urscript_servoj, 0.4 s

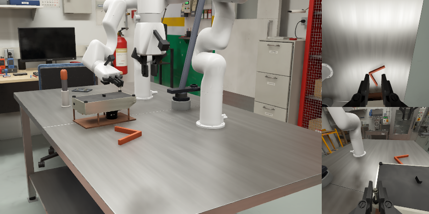R joints -13 0 24 150 77 75 -146, 328 -60 158, -24 91 -34, 97 25 -4, 11. L joints 5 -15 -23 121 -6 73 -106, 442 481 291, 0 0 -100, 100 0 0, 25. Camera 983 1499 439, -48 -84 -23, -87 50 0
servoj([-0.2210, -0.0059, 0.4205, 2.6222, 1.3359, 1.3034, -2.5560]) # right
rq_move(224) # right
servoj([0.0816, -0.2591, -0.4080, 2.1076, -0.1112, 1.2711, -1.8545]) # left
rq_move(183) # left

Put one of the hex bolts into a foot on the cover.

servoj([-0.2175, -0.0018, 0.4235, 2.6215, 1.3409, 1.2962, -2.5586]) # right
rq_move(235) # right
servoj([0.0817, -0.2570, -0.4079, 2.1053, -0.1112, 1.2736, -1.8534]) # left
